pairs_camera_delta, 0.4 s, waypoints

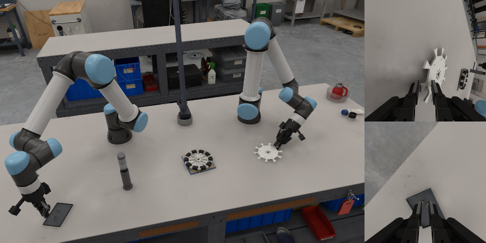R -568 371 1065, 4 83 56, -83 -28 48, 13. L 529 125 1431, -58 81 9, -62 -37 -69, 24. Camera 958, -4 -83 -56

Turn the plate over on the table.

R: position x=+0 y=+0 z=+0 | L: position x=-28 y=-47 z=-50 rotation rx=-0.1 ry=+0.0 rz=-0.1
